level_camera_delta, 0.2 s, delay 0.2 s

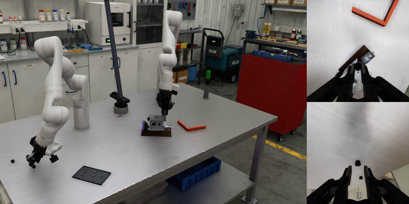R -522 759 1153, -45 87 21, -43 0 -90, 30. L 91 668 1582, 0 100 0, 71 0 -71, 14. Camera 804, 1 36 93, 100 -4 0

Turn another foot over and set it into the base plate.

R492513504 L500506501499500500486
